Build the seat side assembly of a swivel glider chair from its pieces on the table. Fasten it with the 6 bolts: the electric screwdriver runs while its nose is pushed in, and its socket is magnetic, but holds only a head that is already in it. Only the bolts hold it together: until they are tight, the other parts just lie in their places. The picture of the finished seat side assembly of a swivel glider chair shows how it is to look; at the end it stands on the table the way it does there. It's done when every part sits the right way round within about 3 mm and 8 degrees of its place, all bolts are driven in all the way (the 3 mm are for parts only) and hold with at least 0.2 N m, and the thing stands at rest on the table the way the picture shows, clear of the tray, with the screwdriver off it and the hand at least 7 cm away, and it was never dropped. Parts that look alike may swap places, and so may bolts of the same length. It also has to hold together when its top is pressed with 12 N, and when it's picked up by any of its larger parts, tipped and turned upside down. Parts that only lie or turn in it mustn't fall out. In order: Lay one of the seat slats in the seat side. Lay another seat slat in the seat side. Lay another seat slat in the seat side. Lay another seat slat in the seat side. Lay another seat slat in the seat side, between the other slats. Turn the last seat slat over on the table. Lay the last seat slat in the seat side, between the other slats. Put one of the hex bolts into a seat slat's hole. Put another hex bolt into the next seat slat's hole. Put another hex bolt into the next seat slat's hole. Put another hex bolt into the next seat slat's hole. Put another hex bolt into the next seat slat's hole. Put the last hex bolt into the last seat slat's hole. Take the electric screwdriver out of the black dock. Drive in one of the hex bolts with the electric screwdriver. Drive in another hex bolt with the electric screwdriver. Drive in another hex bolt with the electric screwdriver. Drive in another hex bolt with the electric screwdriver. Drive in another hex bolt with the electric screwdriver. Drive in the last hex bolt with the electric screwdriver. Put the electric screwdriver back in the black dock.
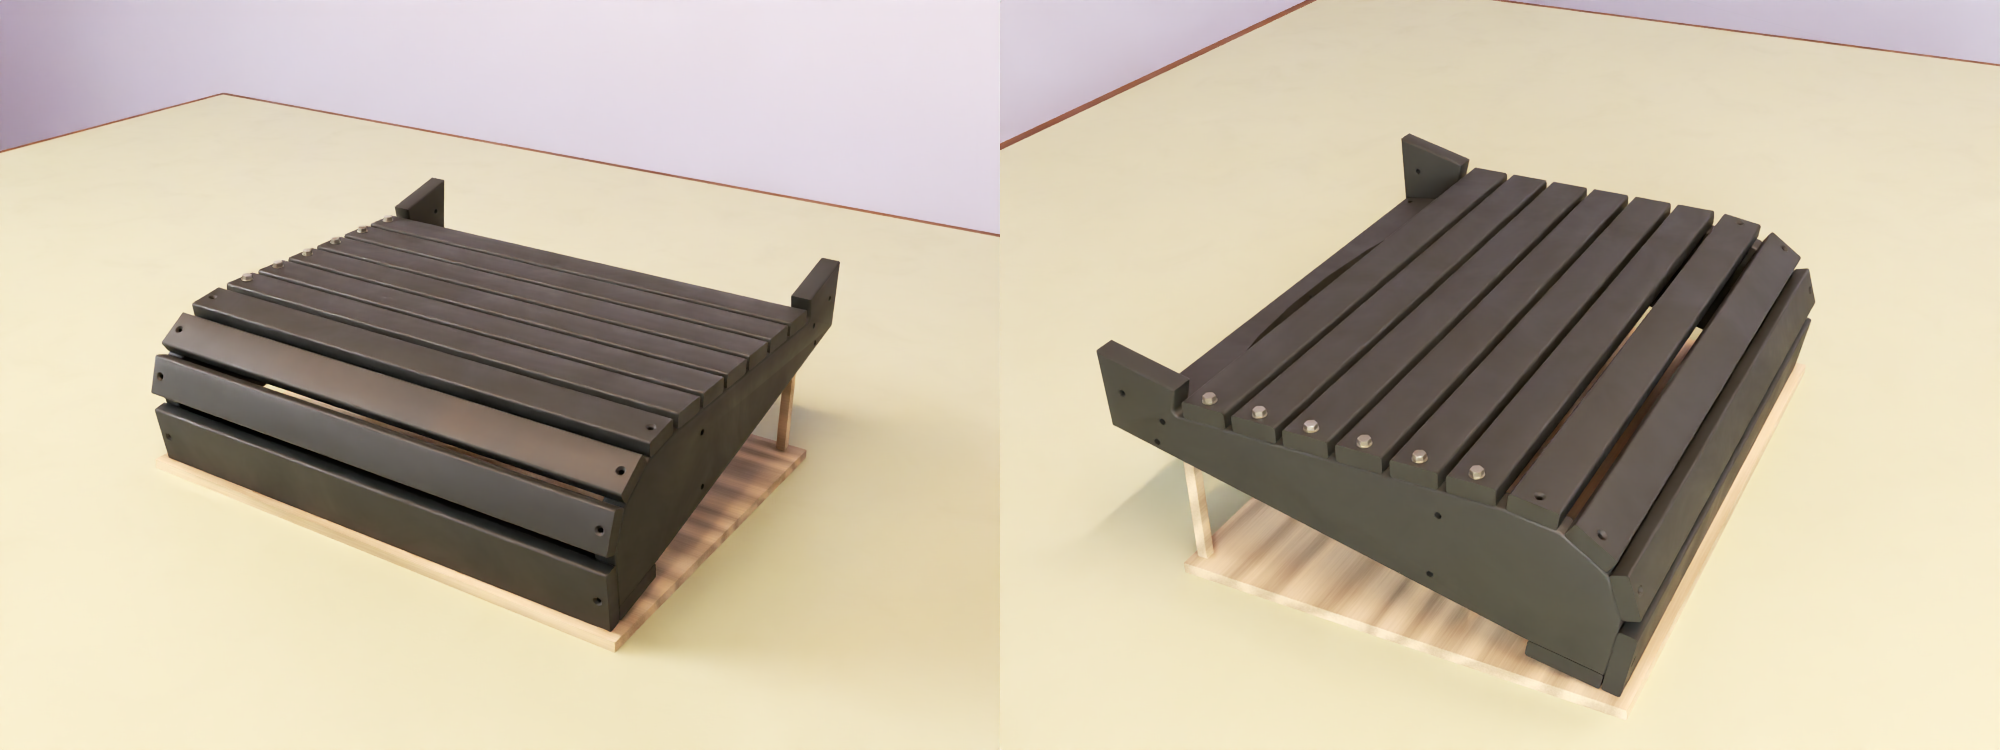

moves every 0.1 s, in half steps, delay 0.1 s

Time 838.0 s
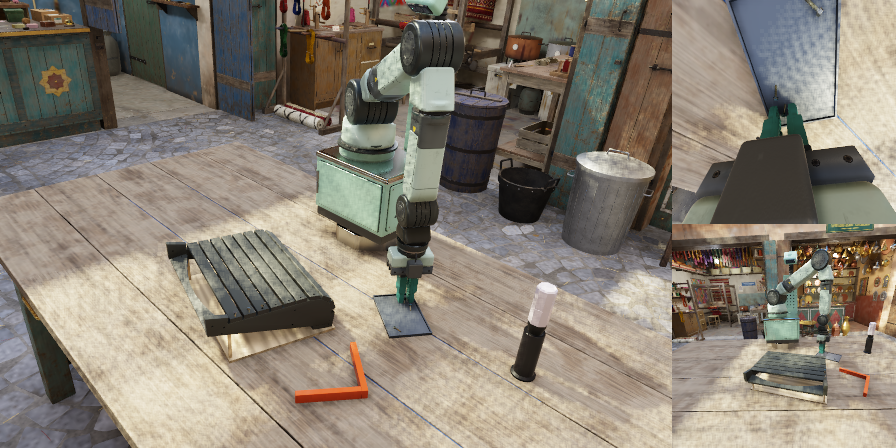C527 R549676496500600500401500486013e547536504

hold
hold
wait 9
R500498500
R500488500500506500500
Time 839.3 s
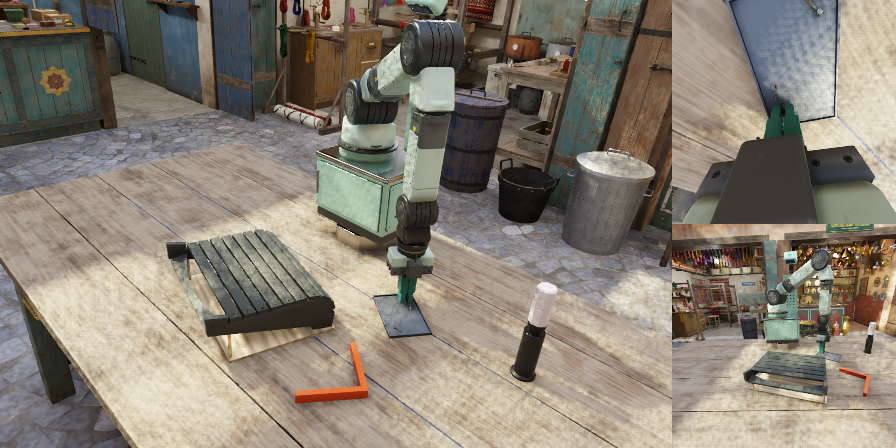C527 R549676496500600500401500486006e547536504

R498480498500514500500
R496484498500530500500
R492496498500544500500
R492500496500560500500
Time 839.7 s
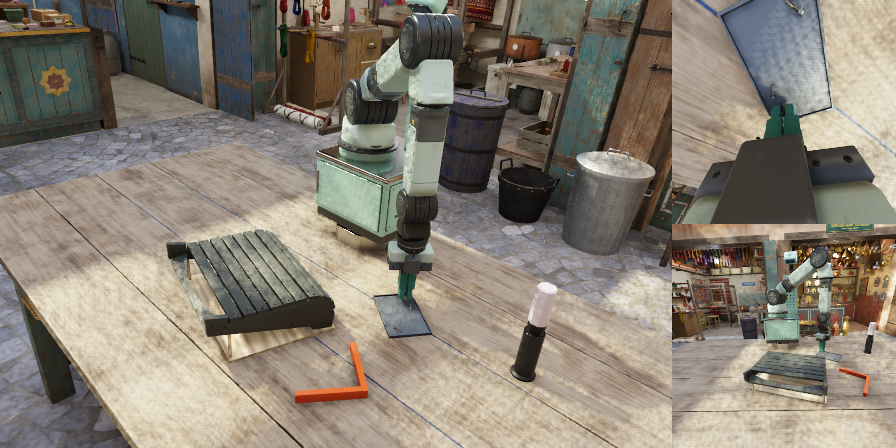C527 R549673496500600500400500502006e547533506

R492500494500570500500
R492500494500574500500
R490500495500574500500
R490500497500574500500
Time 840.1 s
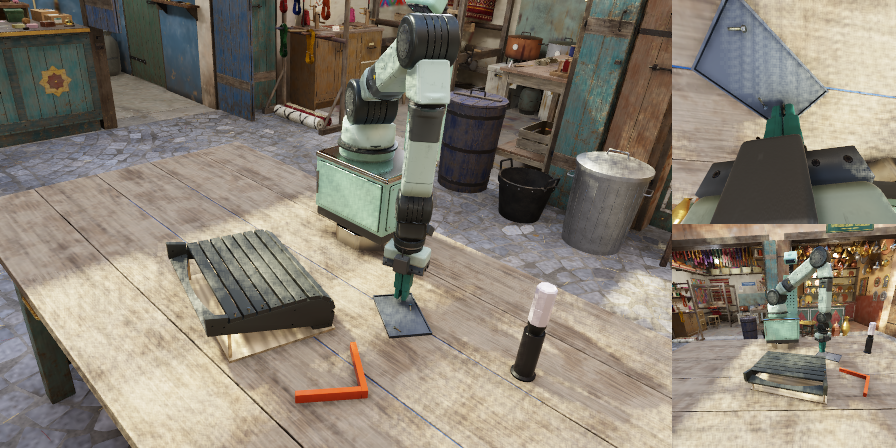C527 R547673495500600500415500552006e545533505

R492500496500572500500
R492502496500570500500
R492502496500568500500
R492500498500556500500
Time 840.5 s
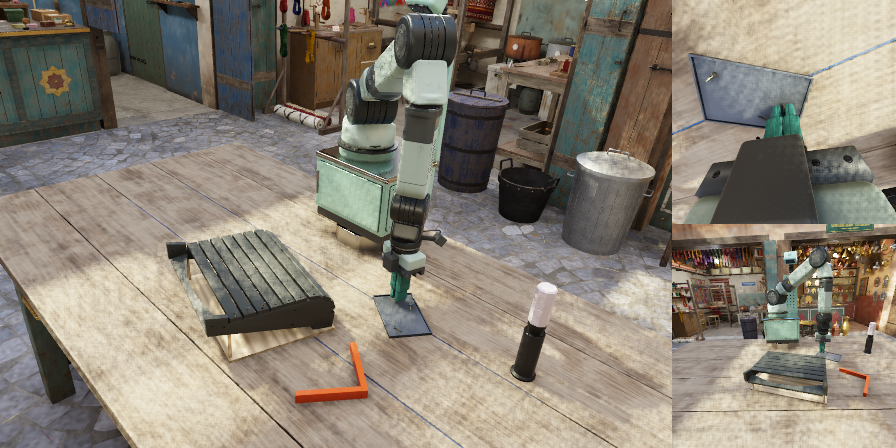C527 R545673494499600500454500589006e544534505

R494500498500542500500
R496506498500528500500
R498512498500514500500
R500510500500506500500
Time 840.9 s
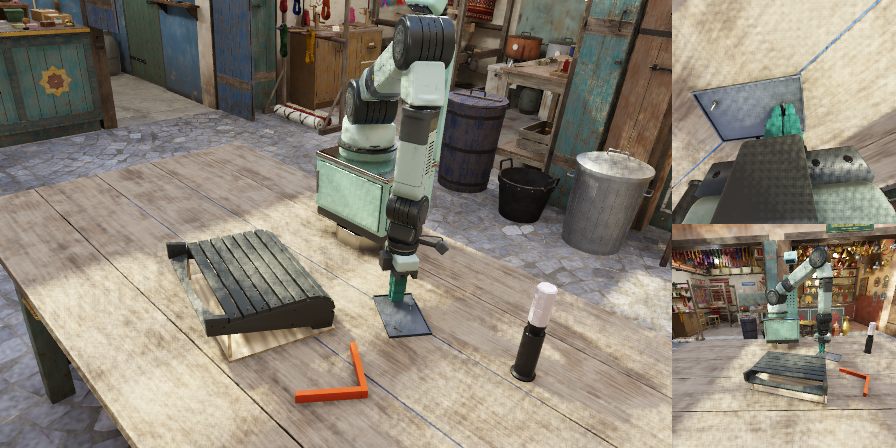C527 R544674494499600500481500598006e543534504

R500508500
R500506500
R500504500500498500508
hold
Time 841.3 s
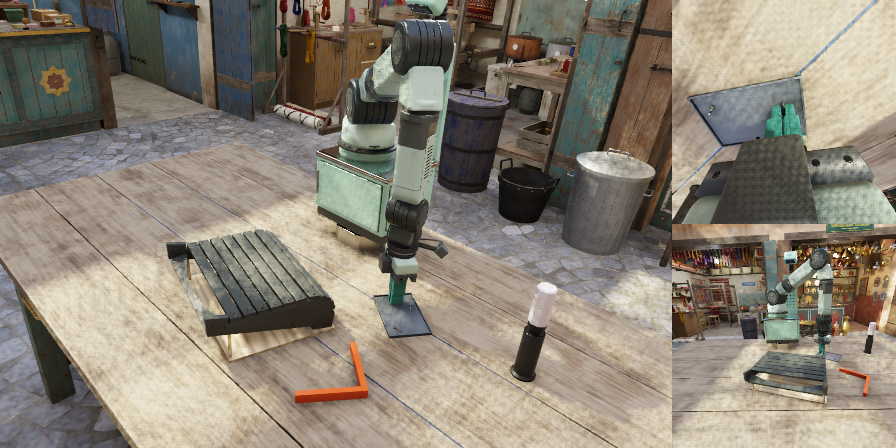C527 R544676494500600500483500599006e543536503

hold
hold
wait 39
R500490500500498498514
R500474500500494496500
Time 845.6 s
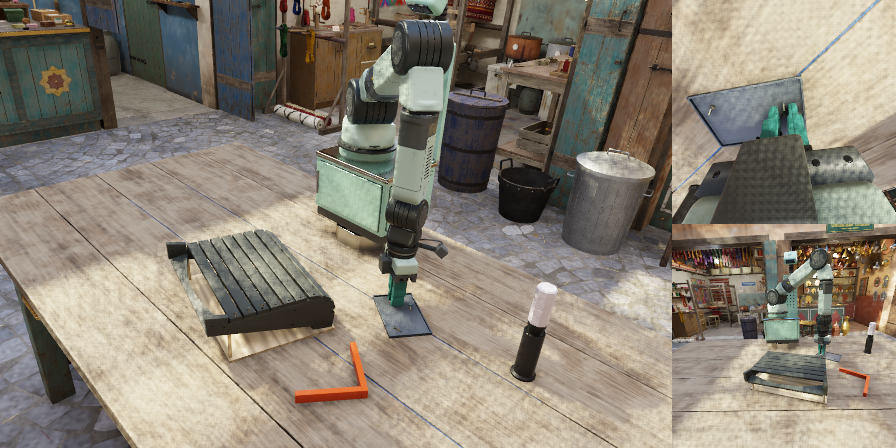C527 R544676494500600500482500598014e542536503

R502462502502480492500
R508462504505460484500
R512472503511442477500
R510484503517428473500
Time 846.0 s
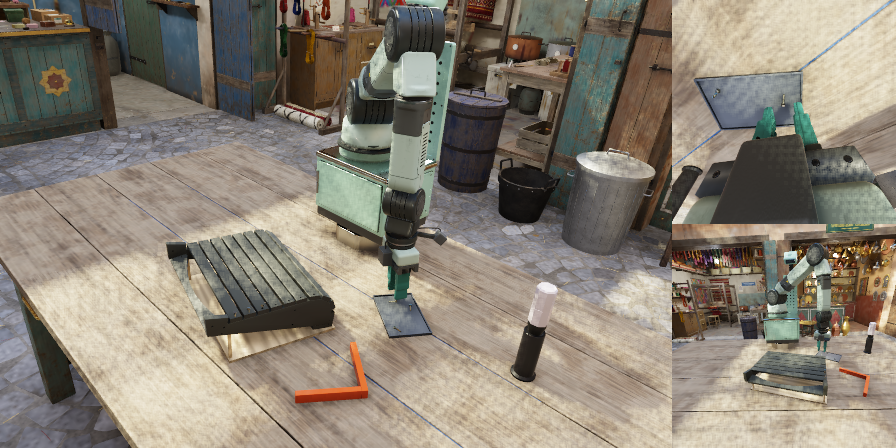C527 R544669494506600502466500594028e537530506

R510492507521420473500
R509496510525420475500
R507496510531418478500
R501498510533418484500
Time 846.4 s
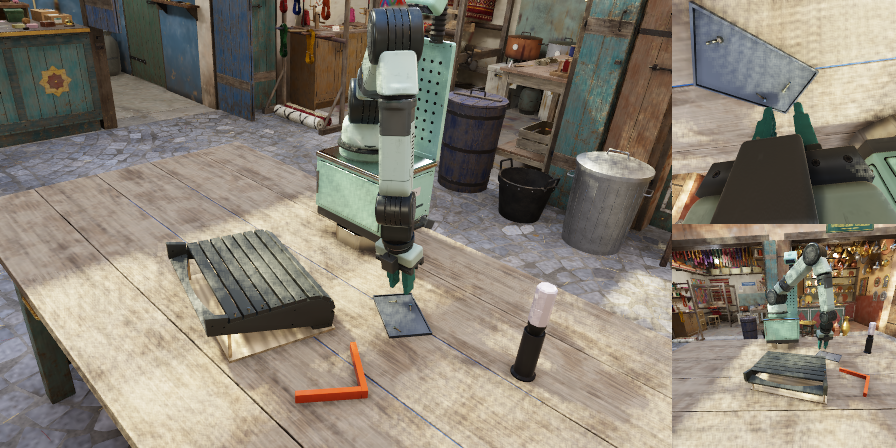C527 R547667496518595524421500561028e529533504

R499498512534418490500
R497496510536418494500
R494496508536418500500
R492496506536418506500
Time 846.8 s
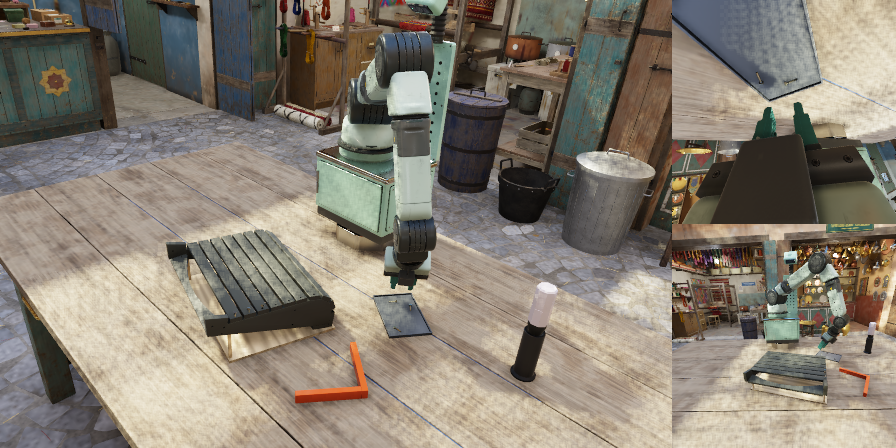C527 R546666498501584555400500502028e535543499

R490494505533418512500
R490494501531418516500
R490494497529418522500
R490494493525416527500
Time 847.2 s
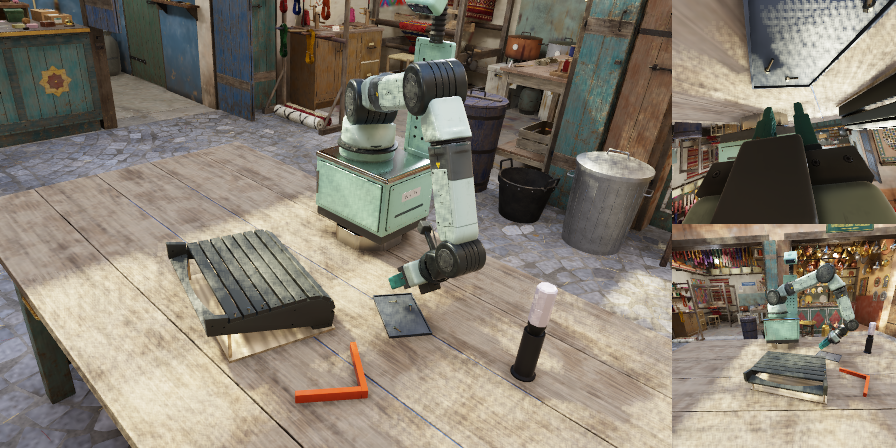C527 R544665498458566562417500444028e552554497

R493494490520420529500
R495498488514426529500
R497506488509434528500
R501518490505450520500
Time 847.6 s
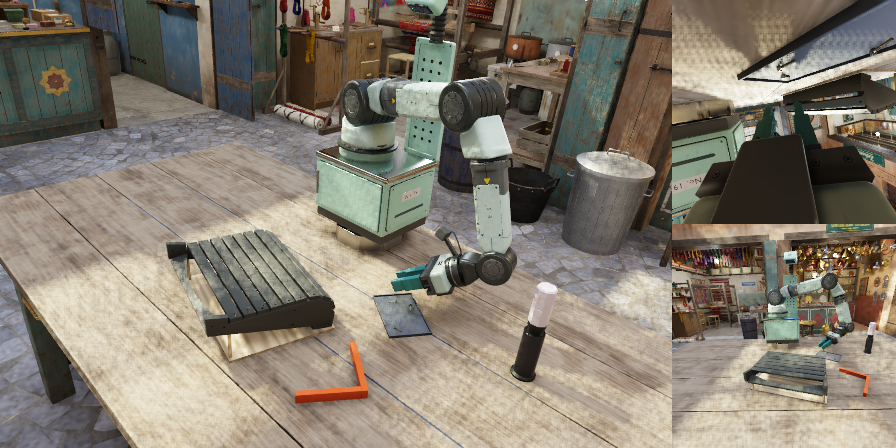C527 R542663496416545532464500407028e573562504

R502526494503468514500
R500526498500486506500
R500520500500496502500
hold
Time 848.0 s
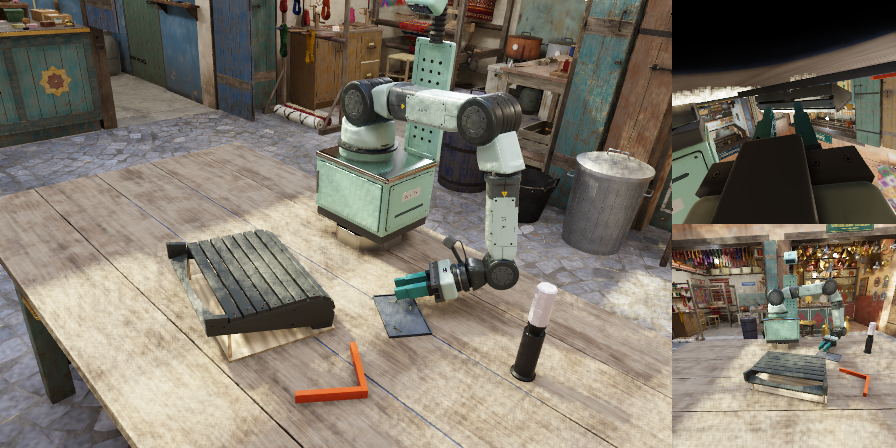C527 R543668494407534510489500401028e583570509

R500502500
hold
hold
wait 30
R500500500500498500484
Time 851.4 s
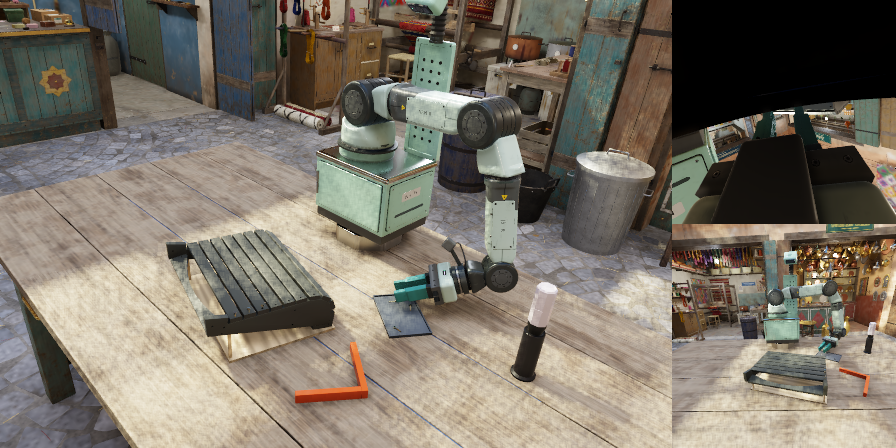C527 R543669494407534510489500401028e583572508

R500502500500494500500
R500504500500492500500
R500504500500492500500
R500504498500492500500
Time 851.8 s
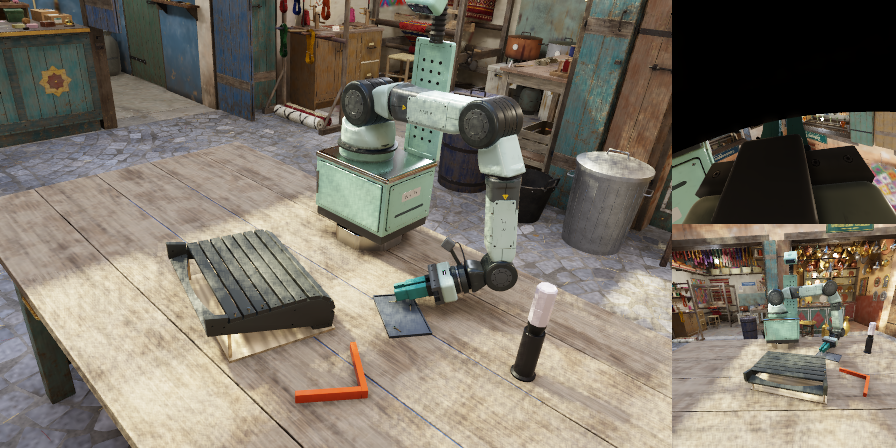C527 R543670494406534506494500400012e584572509

R500504498500490500500
R500504498500490500500
R500504498500492500500
R498504498500492500500
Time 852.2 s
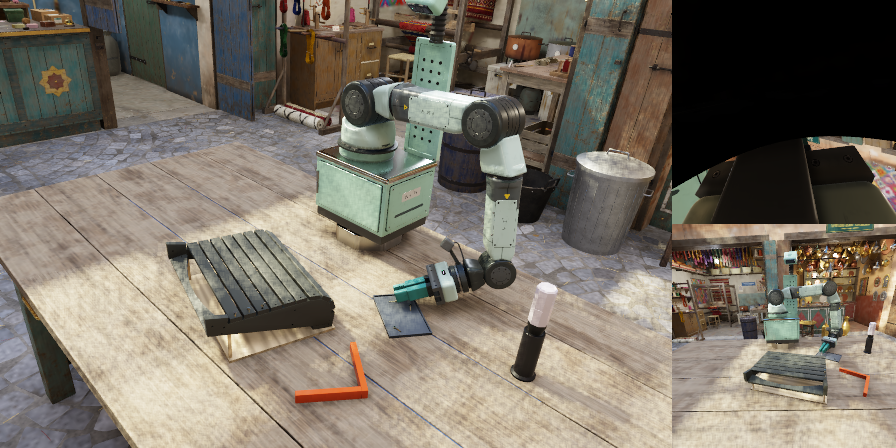C527 R543671494406534499501500400012e586572511

R500508500500494500500
R500510500500496500500
R500508500
R500506500
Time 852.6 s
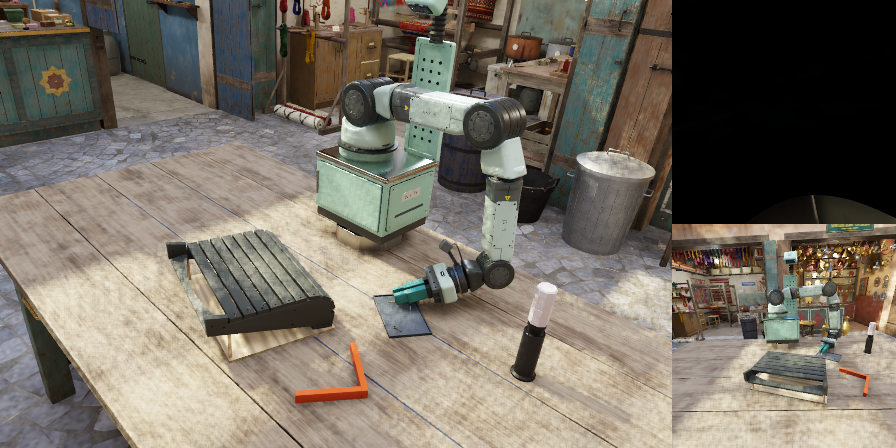C527 R542672494406534496504500400012e587573511

R500504500
R500504500
R500504500
R500500500
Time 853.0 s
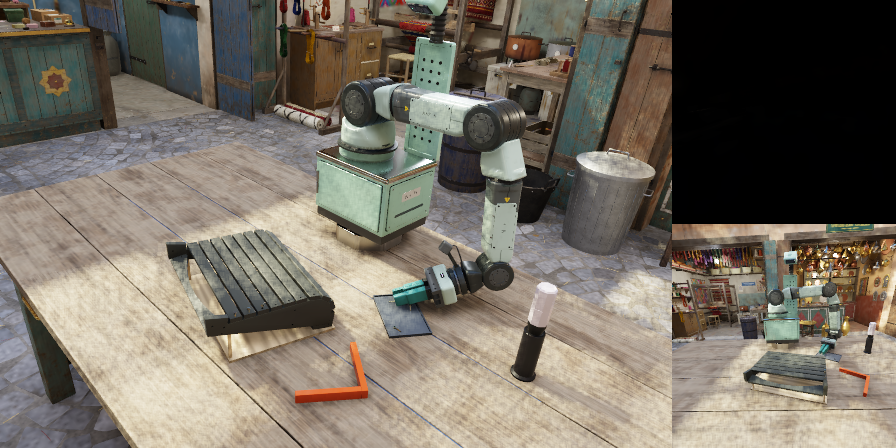C527 R542673494406534496504500400012e587574511

hold
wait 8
R502500500500500500494
hold
hold
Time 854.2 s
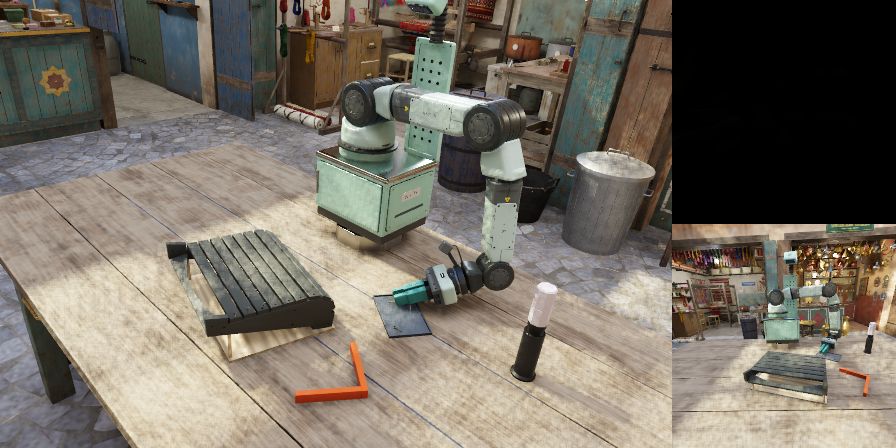C527 R543673494406534496504500400010e587574511

hold
hold
R500500500500500500497
hold
hold
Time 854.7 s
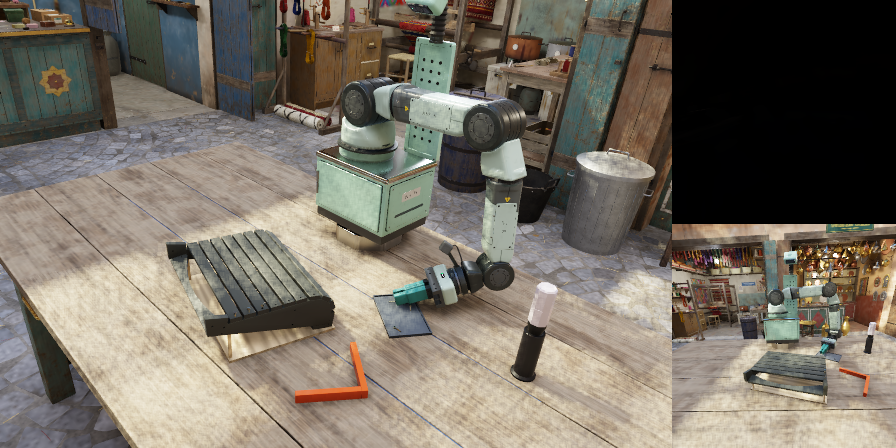C527 R543673494406534496504500400006e587574512

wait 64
R498494500
R498478500500502498500
R494458498500504496500
R482440493501508490500
R469430488501514482500
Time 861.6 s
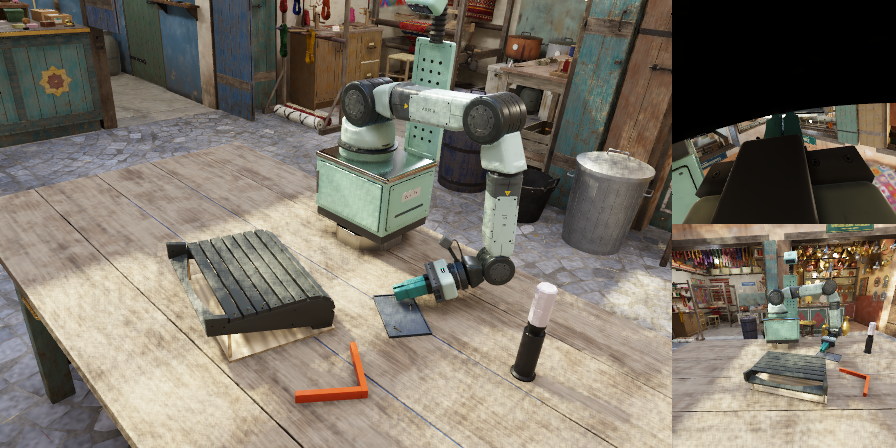C527 R542668493407536497503500400006e586568511

R461424484499520478500
R459426484499522476500
R459426482497522476500
R457426480495522474500
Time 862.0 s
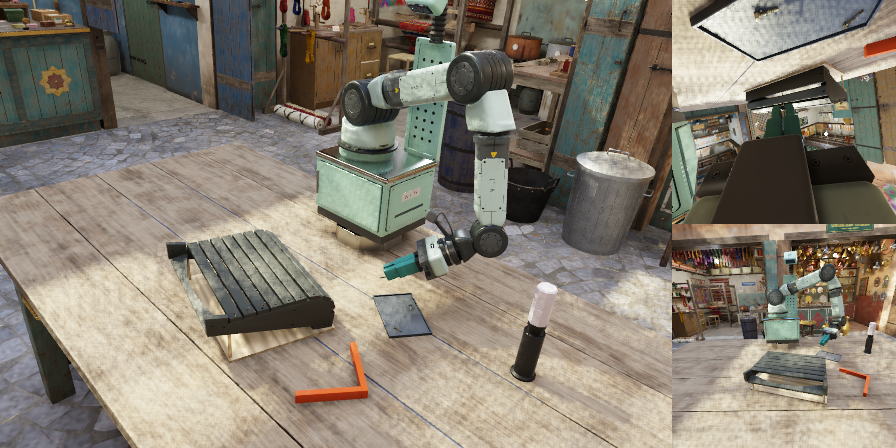C527 R534652491414550509490500400006e572546509

R451438479494526470500
R445452475492530468500
R438472471490532464500
R436490465486532463500
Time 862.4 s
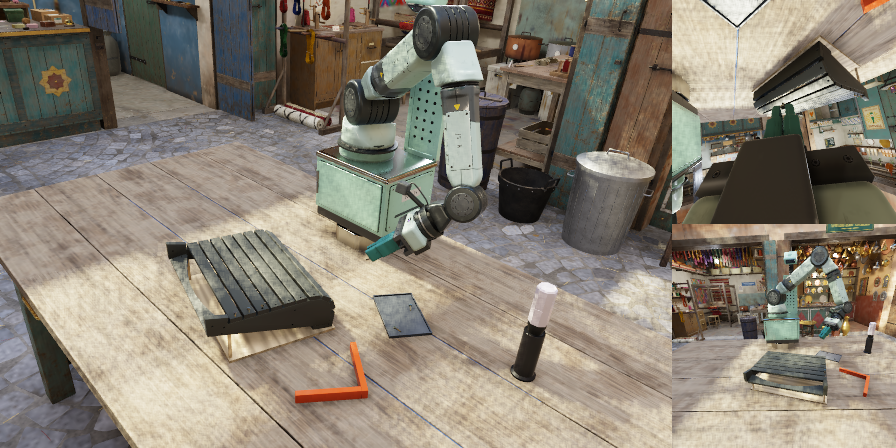C527 R524639486429568521471500404006e552528511

R436500463482534463500
R438504463480534465500
R438506461478534465500
R440508461476534465500
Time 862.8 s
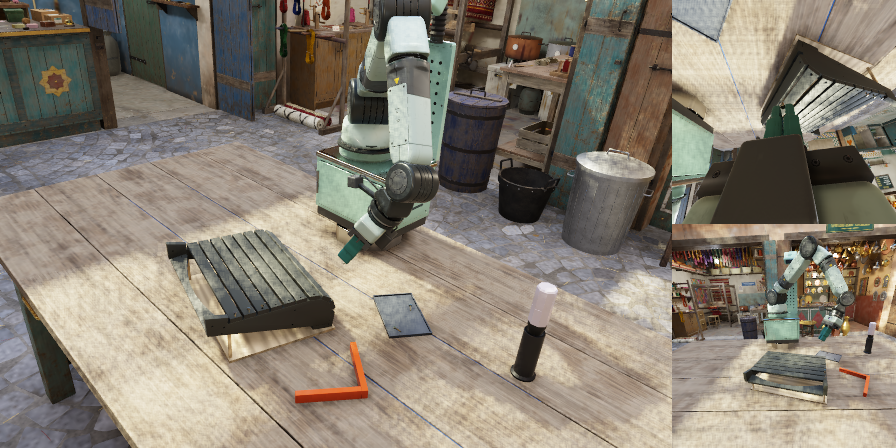C527 R510638478457587526448499415006e530522512

R434508459474536467500
R436506459472534469500
R436504459470534472500
R434504457467534474500
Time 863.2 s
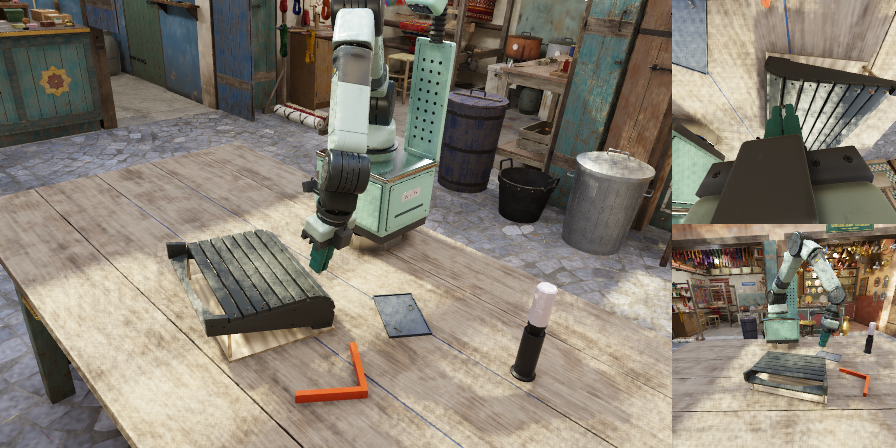C527 R496640470485598515427500431006e510521515

R442502459469532478500
R446500463471528482500
R452498467473524487500
R461500474479518491500
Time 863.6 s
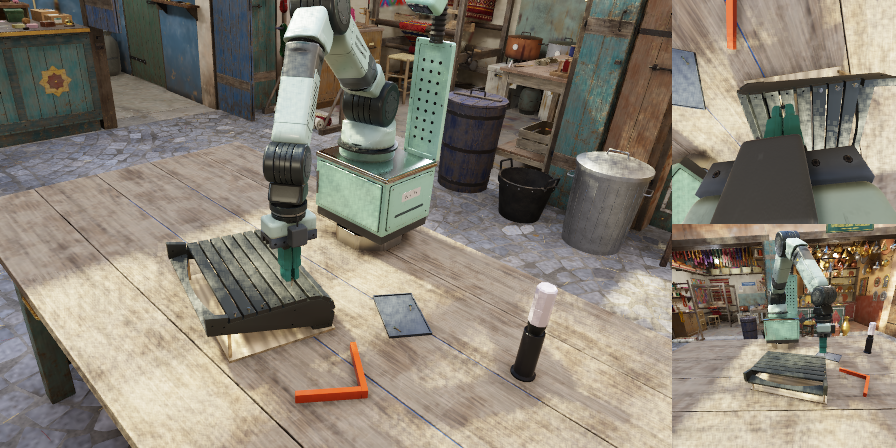C527 R483640461504600493413500451006e493523520

R475508483488512493500
R489514491494506496500
R498510496
R500502498498500500500
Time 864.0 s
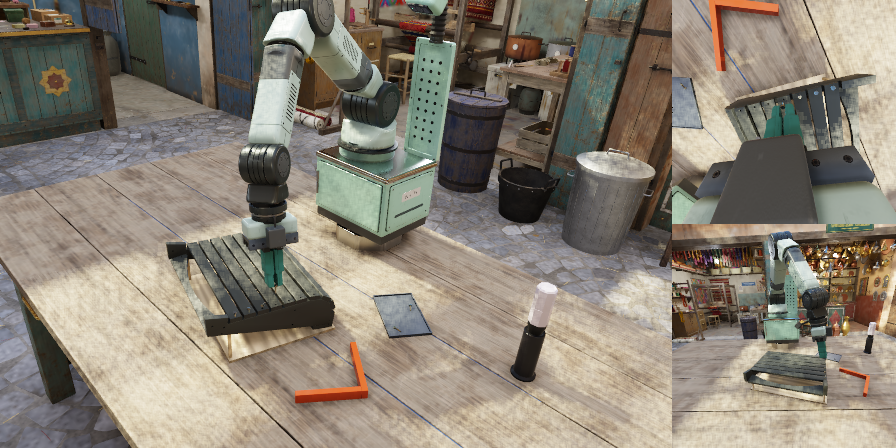C527 R477642457507598482408500460006e486525522

hold
R500500500
hold
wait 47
R500504502
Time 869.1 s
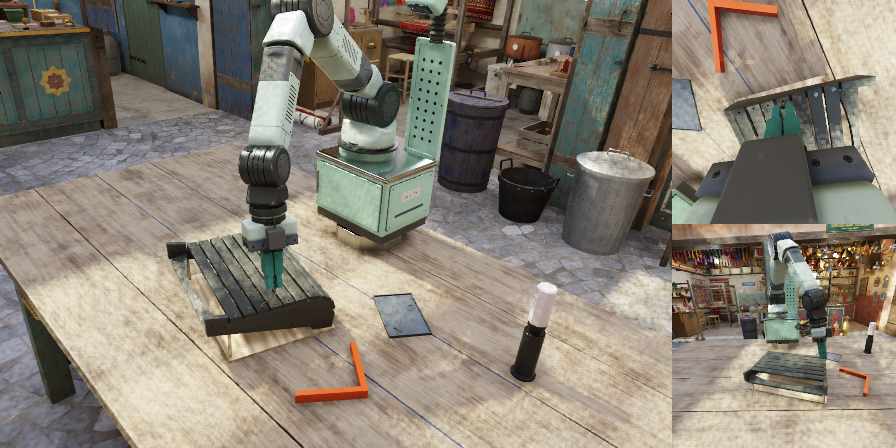C527 R477642457507598482408499460006e486526522

R500510502
R498512502
R498512502
R498512502
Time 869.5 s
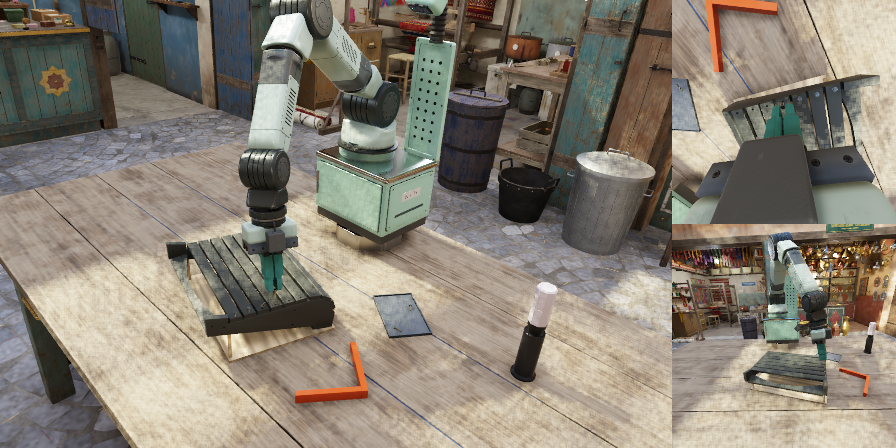C527 R477644457507598482408499460006e485526522

R500512502
R500510502
R500510502
R500510502
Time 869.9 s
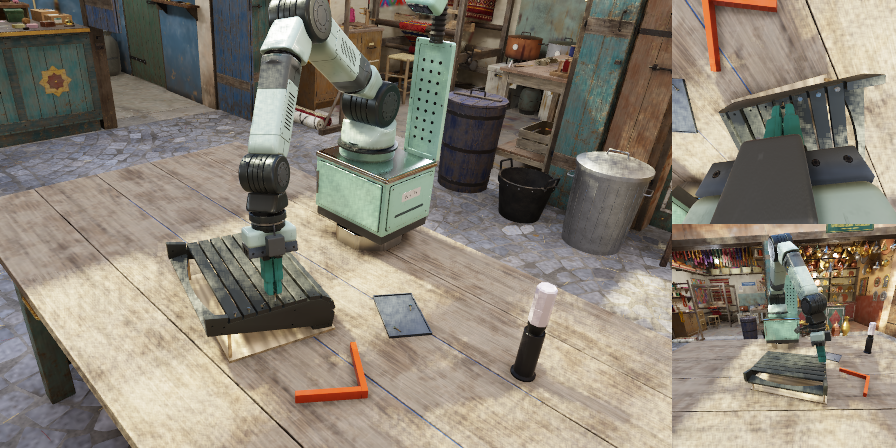C527 R477646457507598482408499460006e485528521

R500510502
hold
hold
hold
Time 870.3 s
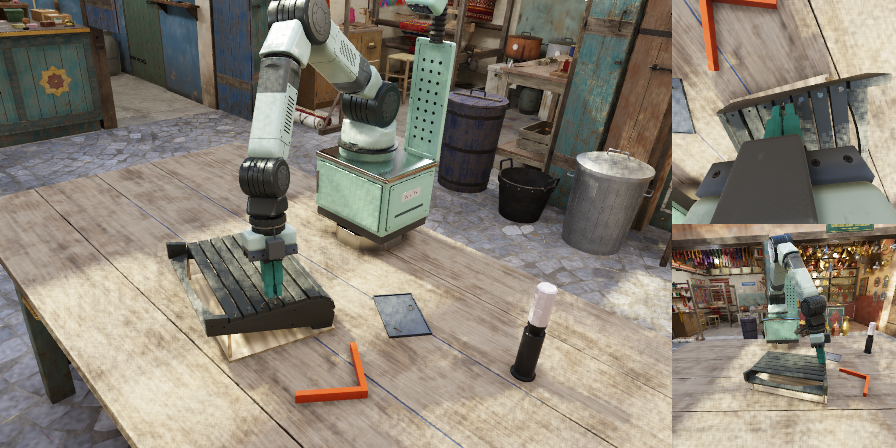C527 R477648458507598482408499460006e484529521

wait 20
R500502500
R500506500
R500508498
hold
R500504500
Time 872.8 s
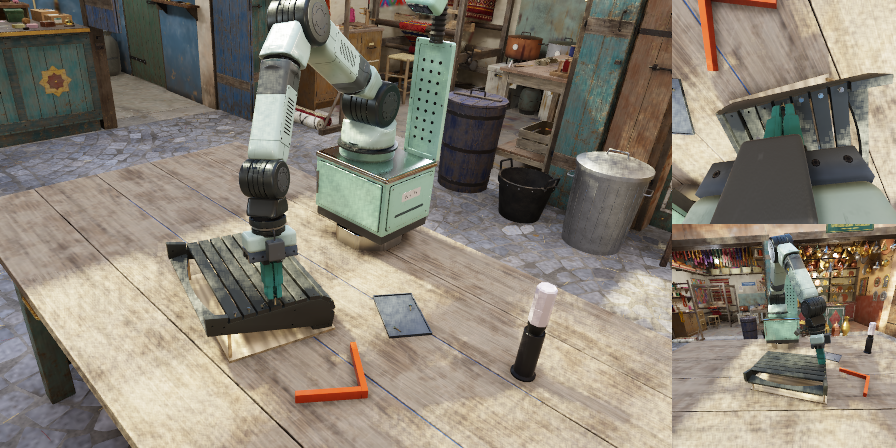C527 R477649458507598482408499460006e484529520

R500504500
R500504500
R500504500
R500504500
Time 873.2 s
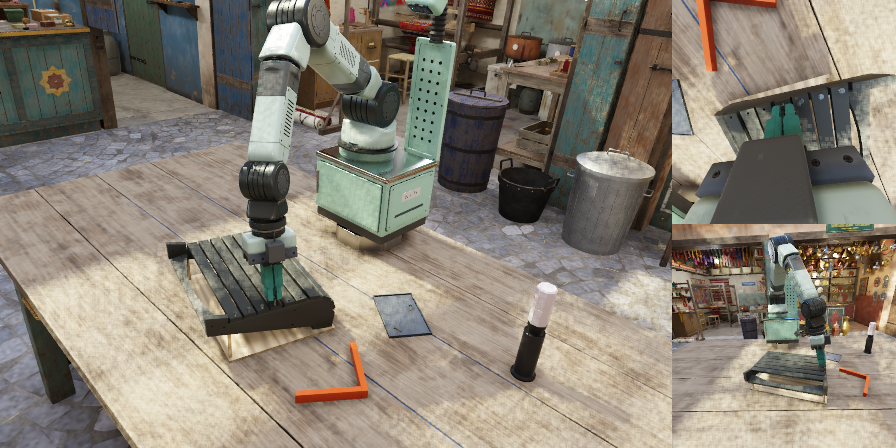C527 R477650458507598482408499460006e484530520

R500504500
hold
R500502502
R500504502
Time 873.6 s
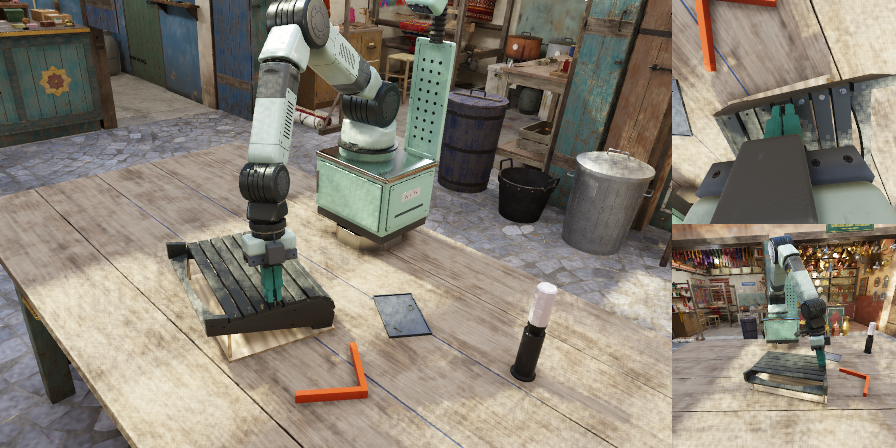C527 R477650458507598482408499460006e484530520

R502504502
R502504500
R500504498
hold
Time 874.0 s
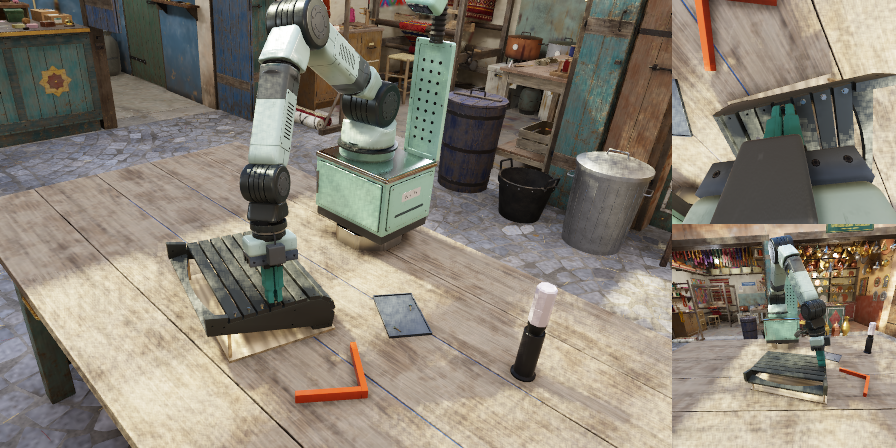C527 R477651458507598482408499460006e484531519

R498504498
hold
hold
R500502500
